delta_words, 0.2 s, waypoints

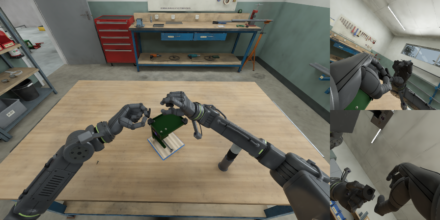R -16 268 292, -100 0 1, 0 -94 -34, 25, tips 13 13 90, 13 65 91, 5 36 62, -9 33 56, -18 33 50. L -50 287 270, 99 11 -2, -5 35 -94, 0, tips 15 -32 90, 16 -46 91, 6 -38 53, -8 -36 47, -18 -35 43. Base. Camera 670, 0 69 72, 100 0 0

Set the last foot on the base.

R right 0 open 1t500500500i500500500m500500499r500500500l500500499 L right 7 up 13 near 2 tipnear 1 ccw 1 tipright 6t501495498i501506497m500500500r499500500l501501501
